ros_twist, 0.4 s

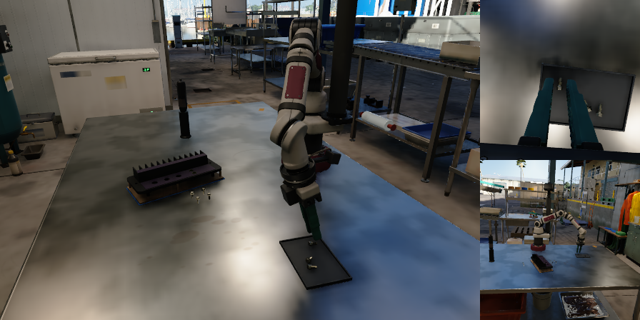R 197 421 42, -28 0 -96, 1 100 -1, 17. Camera 518 965 480, -25 -88 -40, -96 29 -2

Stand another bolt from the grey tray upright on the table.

twist: {linear: {x: 0.015, y: 0.002, z: -0.009}, angular: {x: 0.02, y: 0.50, z: -0.01}}
gripper: {position: 0.017}
